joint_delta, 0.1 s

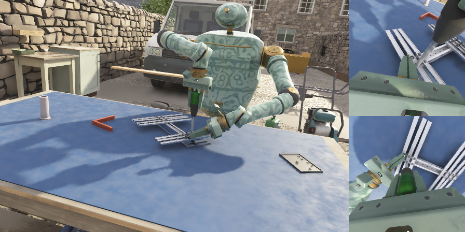R joints 111 7 -106 67 -104 97 31, 579 -27 177, 1 0 -100, -6 -100 0, 34. L joints 69 24 -78 69 -75 38 -72, 608 -12 51, 23 -84 -50, -96 -27 0, 2. Torso joints 257. Base. Camera 1591 231 457, -90 -31 -31, -35 93 9

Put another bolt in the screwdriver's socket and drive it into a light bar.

R497498499498498498501490 L501499497496498501501498 B500500500
